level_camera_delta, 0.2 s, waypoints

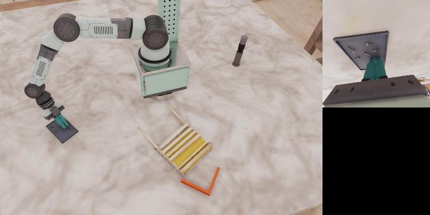R -488 990 675, 40 87 -31, 61 0 79, 6. Camera 1010, 0 78 62, 100 0 0

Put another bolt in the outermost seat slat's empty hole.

R503469497500499500499
